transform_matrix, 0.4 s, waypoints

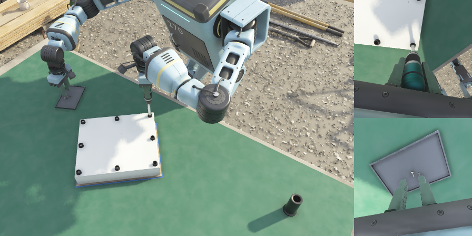R 570 -297 801, 0 0 -100, 86 50 0, 24. L 380 98 964, 0 -1 -100, -64 -77 1, 31. Base. Camera 863 829 1819, -43 -49 -76, -76 65 0
right matrix: -0.502 0.865 -0.001 0.570 0.865 0.502 -0.002 -0.297 -0.001 -0.002 -1.000 0.801; gripper: 0.024
left matrix: 0.770 -0.638 0.002 0.380 -0.638 -0.770 -0.013 0.098 0.009 0.009 -1.000 0.964; gripper: 0.031
base: 0.000 0.000 0.000

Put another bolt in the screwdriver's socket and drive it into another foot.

left matrix: 0.770 -0.638 0.001 0.378 -0.638 -0.770 -0.012 0.099 0.009 0.009 -1.000 0.963; gripper: 0.000
